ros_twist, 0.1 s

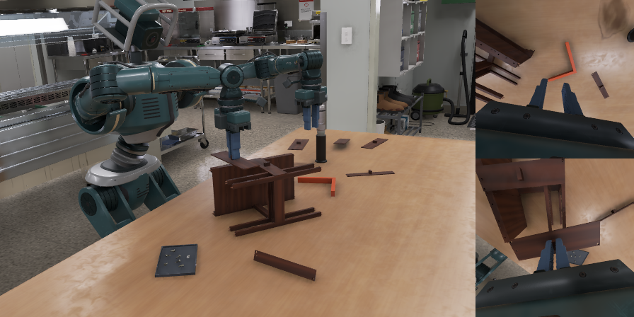R 507 -169 228, 0 0 -100, 90 -44 0, 7. L 566 213 226, 0 0 -100, 25 97 0, 30. Base. Camera 1186 -1207 595, -52 80 -29, 85 53 -5

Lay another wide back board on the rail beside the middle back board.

right_twist: {linear: {x: -0.013, y: 0.217, z: -0.005}, angular: {x: 0.04, y: 0.02, z: -0.31}}
right_gripper: {position: 0.000}
left_twist: {linear: {x: 0.000, y: 0.000, z: 0.000}, angular: {x: 0.00, y: 0.00, z: 0.00}}
left_gripper: {position: 0.030}
cmd_vel: {linear: {x: 0.000, y: 0.000}, angular: {z: 0.00}}
